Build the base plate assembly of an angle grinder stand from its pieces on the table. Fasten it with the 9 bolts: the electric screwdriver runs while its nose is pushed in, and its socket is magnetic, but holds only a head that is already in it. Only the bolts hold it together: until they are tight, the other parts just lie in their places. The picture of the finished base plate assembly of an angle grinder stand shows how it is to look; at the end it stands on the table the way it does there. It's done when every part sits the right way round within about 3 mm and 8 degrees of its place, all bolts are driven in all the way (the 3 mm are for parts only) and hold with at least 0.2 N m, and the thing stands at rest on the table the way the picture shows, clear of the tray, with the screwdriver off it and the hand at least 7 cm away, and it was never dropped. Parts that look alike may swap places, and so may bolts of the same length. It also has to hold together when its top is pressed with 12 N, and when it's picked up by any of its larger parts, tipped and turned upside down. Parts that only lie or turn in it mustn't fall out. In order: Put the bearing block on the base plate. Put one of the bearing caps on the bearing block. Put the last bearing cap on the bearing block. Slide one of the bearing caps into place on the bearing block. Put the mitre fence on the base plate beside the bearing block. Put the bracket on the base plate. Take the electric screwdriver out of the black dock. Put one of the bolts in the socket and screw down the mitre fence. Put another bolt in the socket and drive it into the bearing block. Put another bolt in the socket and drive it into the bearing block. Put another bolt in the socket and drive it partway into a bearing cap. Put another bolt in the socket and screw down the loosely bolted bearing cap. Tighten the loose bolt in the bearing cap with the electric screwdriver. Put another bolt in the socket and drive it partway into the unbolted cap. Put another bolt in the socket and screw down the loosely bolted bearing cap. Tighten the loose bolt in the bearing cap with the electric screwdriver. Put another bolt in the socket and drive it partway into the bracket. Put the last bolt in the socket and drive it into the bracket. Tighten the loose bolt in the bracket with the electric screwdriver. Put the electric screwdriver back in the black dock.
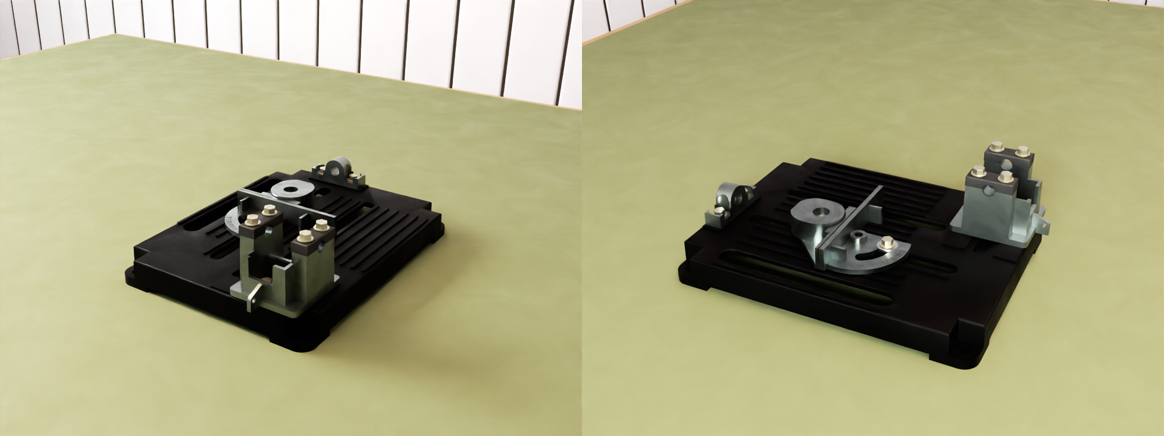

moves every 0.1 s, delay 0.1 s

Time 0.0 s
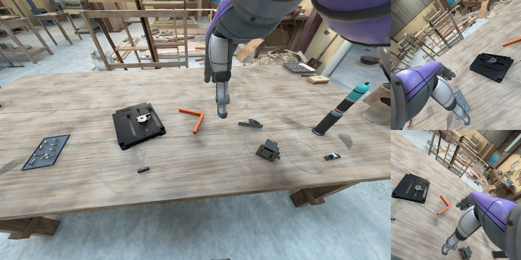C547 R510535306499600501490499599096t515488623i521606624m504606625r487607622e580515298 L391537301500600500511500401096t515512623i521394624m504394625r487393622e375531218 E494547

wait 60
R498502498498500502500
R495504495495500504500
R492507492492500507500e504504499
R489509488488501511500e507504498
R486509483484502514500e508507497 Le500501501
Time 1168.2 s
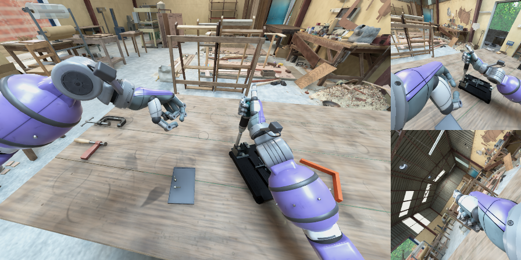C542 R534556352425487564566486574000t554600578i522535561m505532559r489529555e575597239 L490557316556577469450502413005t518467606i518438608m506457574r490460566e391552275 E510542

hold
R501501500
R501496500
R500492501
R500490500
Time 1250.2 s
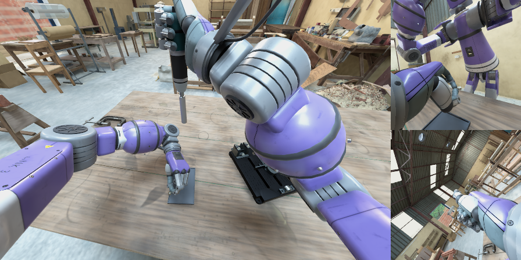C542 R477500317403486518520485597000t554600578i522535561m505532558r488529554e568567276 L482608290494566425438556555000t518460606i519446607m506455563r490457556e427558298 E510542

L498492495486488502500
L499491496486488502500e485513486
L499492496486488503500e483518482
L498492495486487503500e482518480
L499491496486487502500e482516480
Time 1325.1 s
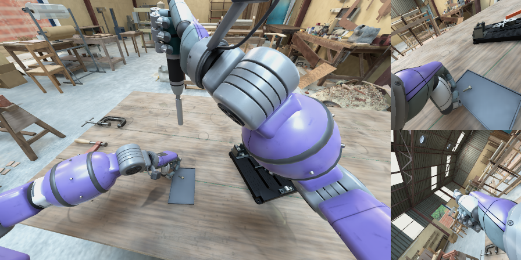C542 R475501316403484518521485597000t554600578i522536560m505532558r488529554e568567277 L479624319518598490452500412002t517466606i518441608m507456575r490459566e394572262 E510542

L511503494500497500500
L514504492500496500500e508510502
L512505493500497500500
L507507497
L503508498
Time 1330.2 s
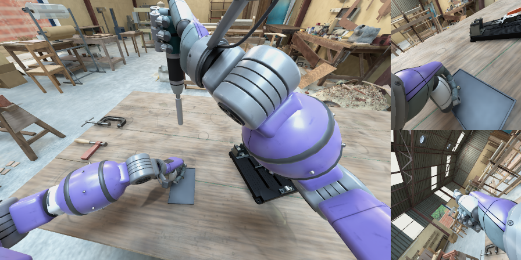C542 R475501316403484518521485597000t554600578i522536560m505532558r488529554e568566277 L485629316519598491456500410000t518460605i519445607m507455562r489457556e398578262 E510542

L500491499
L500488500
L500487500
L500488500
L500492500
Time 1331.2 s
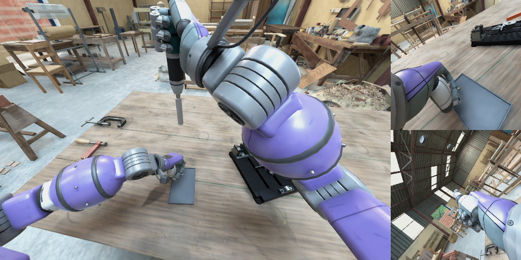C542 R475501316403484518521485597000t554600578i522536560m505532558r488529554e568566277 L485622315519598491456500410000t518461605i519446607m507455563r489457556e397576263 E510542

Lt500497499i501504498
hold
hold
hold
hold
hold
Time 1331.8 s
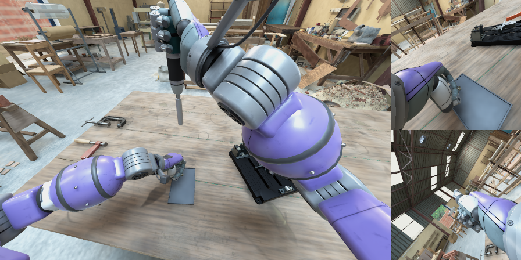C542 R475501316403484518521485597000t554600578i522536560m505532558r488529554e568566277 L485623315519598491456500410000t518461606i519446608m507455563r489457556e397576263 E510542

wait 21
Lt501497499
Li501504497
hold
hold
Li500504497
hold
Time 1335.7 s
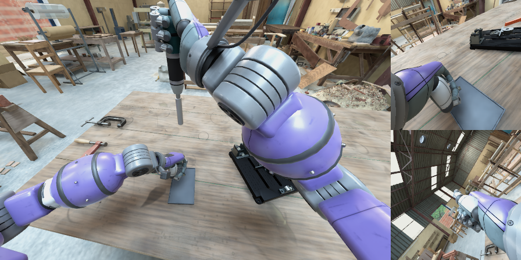C542 R475501316403484518521485597000t554600578i522536560m505532558r488529554e568566277 L488620314524596484456496410000t518461606i519446607m507455563r489457556e398575264 E510542

L518482494487500487500
L518480494487500486500
L516482495487500486500
L514482496488500485500
L512481495489500485500
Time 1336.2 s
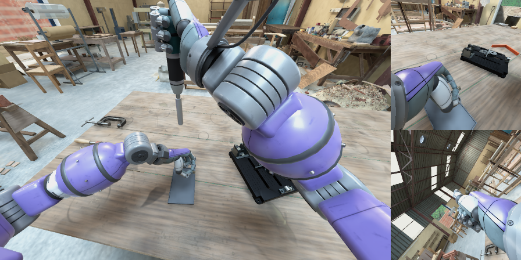C542 R475501316403484518521485597000t554600578i522536560m505532558r488529554e568566277 L498609310546580462454485412000t518461606i519446607m507455563r489457556e400575267 E510542

L511481495489500484500
L509481497490500484500
L507482499490499483500
L505483501491499483500
L504484501492499483500
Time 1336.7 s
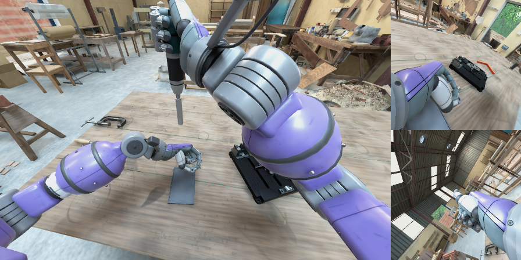C542 R475501316403484518521485597000t554600578i522536560m505532558r488529554e568566277 L504598308567554449450483415000t518461606i519446607m507455563r489457556e400577266 E510542

L502485501492499483500
L500486501492498482500
L497485503493497482500
L494487504494497482500
L492488504495497482500
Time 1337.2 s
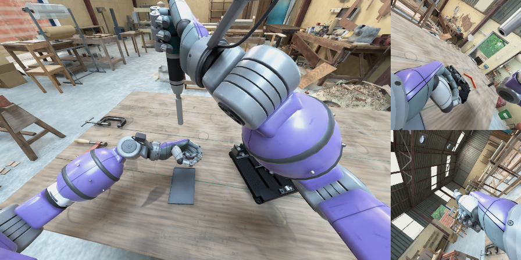C542 R475501316403484518521485597000t554600578i522536560m505532558r488529554e568566277 L504588309581523446448488416000t518461606i519446607m507455563r489457556e402583260 E510542

L489490505495497482500
L487492505495496482500
L486493505495495482500
L484496505496495482500
L483498505497495484500
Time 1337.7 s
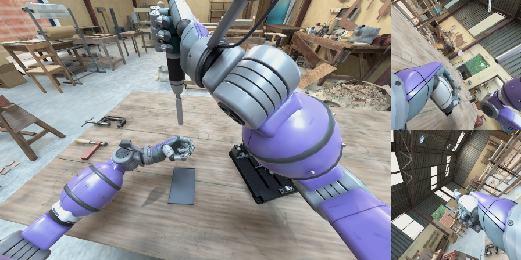C542 R475501316403484518521485597000t554600578i522536560m505532558r488529554e568566277 L498582312587490452452497412000t518461606i519446607m507455563r489457556e407592250 E510542

L486499504498496487500
L490499503498498491500
L495500502499499496500
L499500500
hold
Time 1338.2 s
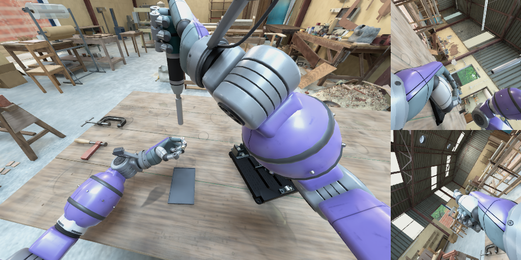C542 R475501316403484518521485597000t554600578i522536560m505532558r488529554e568566277 L492581314587474457456502410000t518461606i519446607m507455563r489457556e413597244 E510542

hold
Li501503498
hold
hold
Lt500496498
hold
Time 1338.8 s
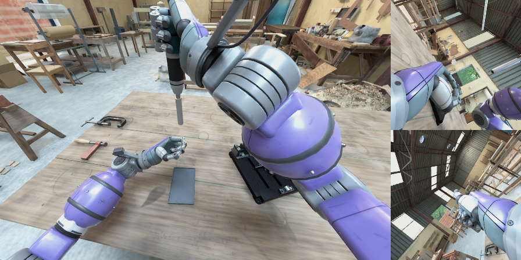C542 R475501316403484518521485597000t554600578i522536560m505532558r488529554e568566277 L492581314587474457456502410000t518461606i519446607m507455563r489457556e413597244 E510542

Li500504498
hold
hold
hold
hold
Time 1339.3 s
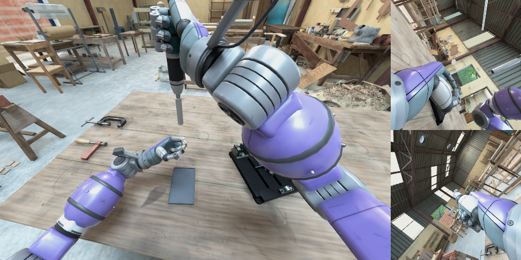C542 R475501316403484518521485597000t554600578i522536560m505532558r488529554e568566277 L492581314587474457456502410000t518461606i519446607m507455563r489457556e413597244 E510542

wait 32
L500497500
L500488501501502500500e493494506
L499479502501503501500
L498472502501504501500
L499471502501505501500
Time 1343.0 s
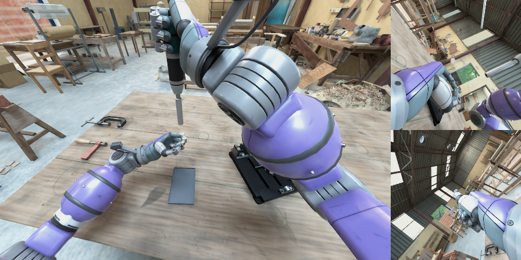C542 R475501316403484518521485597000t554600578i522536560m505532558r488529554e568566277 L492575314586475455454502411000t518461606i519446607m507455563r489457556e410595246 E510542

L500471502502505501500
L500474502501504501500
L500480501501503501500
L500485500
L500489499500501500500
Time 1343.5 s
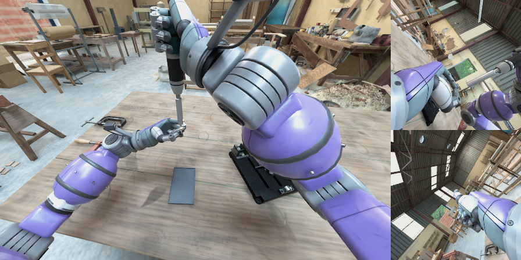C542 R475501316403484518521485597000t554600578i522536560m505532558r488529554e568566277 L492562315582478448447504415000t518461606i519446607m507455563r489457556e407590254 E510542

L500491499
L500494500i501503498
hold
hold
hold
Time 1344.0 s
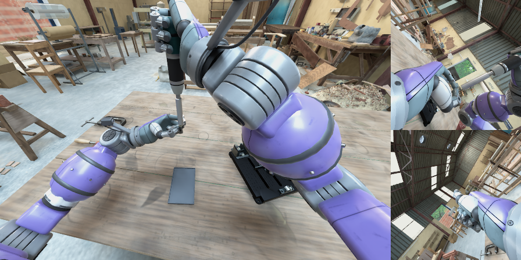C542 R475501316403484518521485597000t554600578i522536560m505532558r488529554e568566277 L492559315582478447447503415000t518460606i519446607m507455563r489457556e406589255 E510542

hold
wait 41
Li500503499
hold
hold
hold
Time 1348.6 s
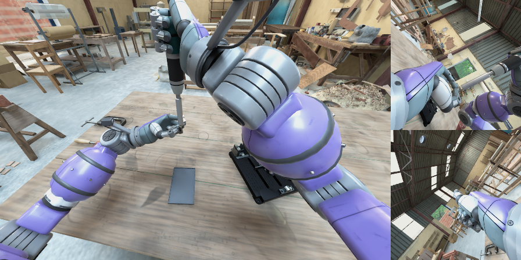C542 R475501316403484518521485597000t554600578i522536560m505532558r488529554e568566277 L492559315582478447447503415000t518460606i519446608m507455563r489457556e406589255 E510542

hold
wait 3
L501499499499498498500
L501499498499496497500
L501499497499497497500
L500499499499498499500
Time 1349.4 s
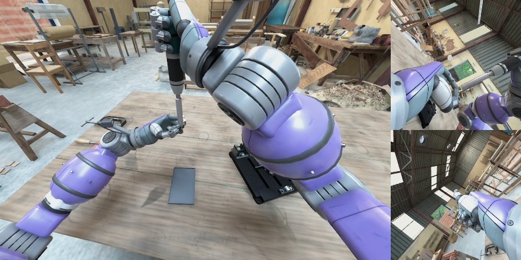C542 R475501316403484518521485597000t554600578i522536560m505532558r488529554e568566277 L492558315583475450449504414000t518460606i519446608m507455563r489457556e406590253 E510542

L500500500500498500500
L499500500500498500500
L500499499500498500500
L500499499500498500500
L500499500500498500500
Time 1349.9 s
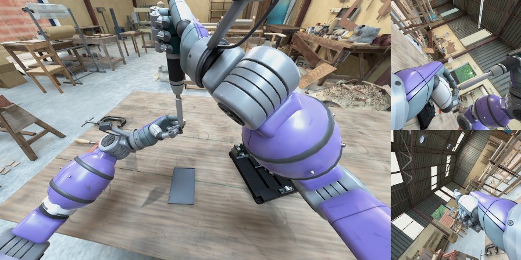C542 R475501316403484518521485597000t554600578i522536560m505532558r488529554e568566277 L492558314585474453453504412000t518460606i519446608m507455563r489457556e406590251 E510542

L499499501500498500500
L499499500500498500500
L500499499
hold
hold
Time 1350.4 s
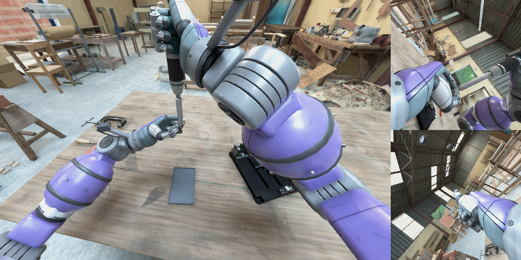C542 R475501316403484518521485597000t554600578i522536560m505532558r488529554e568566277 L492558314586474456456504410000t518460606i519446608m507455563r489457556e405590250 E510542

Li501503498
hold
hold
hold
hold
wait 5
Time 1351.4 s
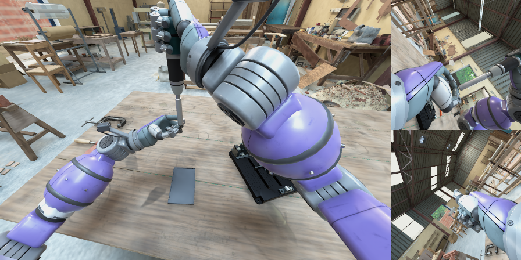C542 R475501316403484518521485597000t554600578i522536560m505532558r488529554e568567277 L492558314586474456456504410000t518460606i519446608m507455563r489457556e405590250 E510542

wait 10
Lt500498499i500502499
Lt500499500i500501500
Lt500501500i500499500
Lt500502500i500498500
Lt500503500i500497500
Lt500506500i499494500m500501504r500501503
L500500500m500500506r501502506
Li499496500m500500506r501502507
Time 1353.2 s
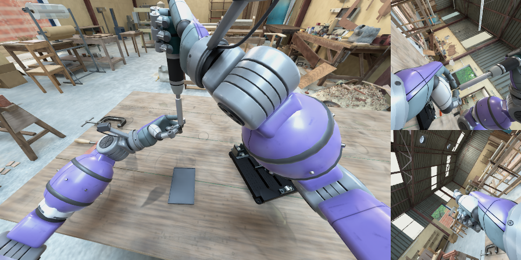C542 R475501316403484518521485597000t554600578i522536560m505532558r488529554e568566277 L492558314586474456456504410000t518464606i519442608m507455564r489458557e405590250 E510542

Lm499500506
Lm499501505r500500503
Lr500500502
hold
hold
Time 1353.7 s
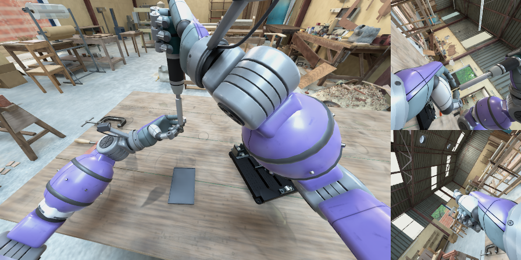C542 R475501316403484518521485597000t554600578i522536560m505532558r488529554e568566277 L492558314586474456456504410005t518467606i518438608m506457574r490459565e405590250 E510542

hold
hold
hold
hold
hold
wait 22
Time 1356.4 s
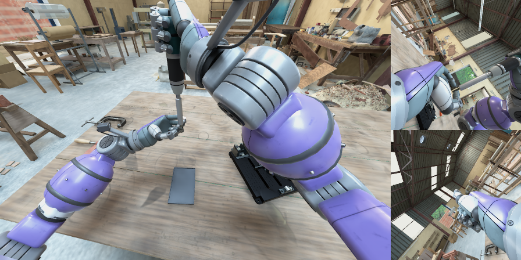C542 R475501316403484518521485597000t554600578i522536560m505532558r488529554e568566277 L492558314586474456456504410005t518467606i518438608m506457574r490460566e405590250 E510542

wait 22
R503499498
R510499495
R518499495499500499500 L500500500
R524498502496501497500
R529499513492501495500 L500500500501500501500
